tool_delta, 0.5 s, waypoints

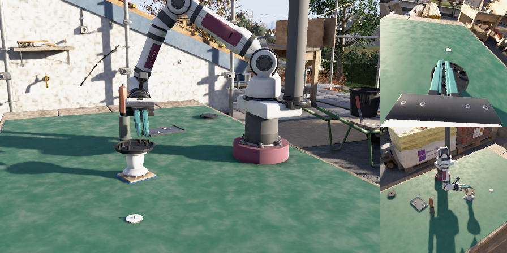R -127 266 1022, 16 37 -91, -98 -4 -19, 6. Camera 391, 0 24 97, 100 1 0

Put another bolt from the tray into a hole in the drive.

R491505525498511508494
